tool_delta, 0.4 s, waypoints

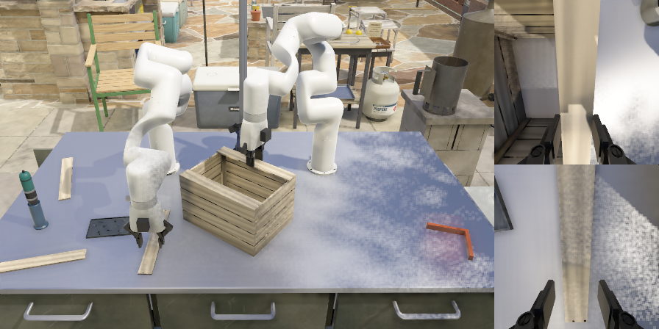R -303 928 1021, 0 100 0, 100 0 -3, 58. L 27 763 1259, 0 100 0, 61 0 80, 41. Camera 976, 0 53 85, 100 0 0

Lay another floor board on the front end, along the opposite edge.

R500500500 L500501503500500500491
